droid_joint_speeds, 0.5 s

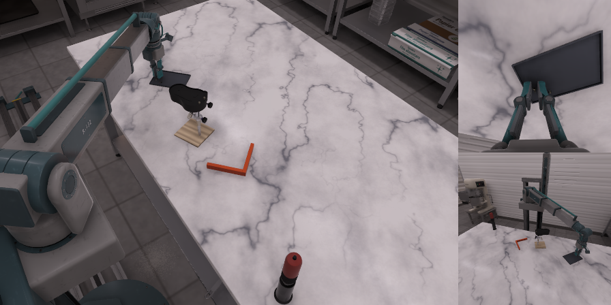R joints -50 79 197 197 0 -79 -153, 592 636 28, 0 0 -100, 38 -92 0, 11. Torso joints 691. Base. Camera 136 -548 972, 37 54 -76, 82 -57 0

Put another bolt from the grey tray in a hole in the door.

[0.00, -0.02, 0.002, 0.002, 0.00, 0.02, 0.00, 0.88, 0.000, 0.000, 0.000, 0.000]
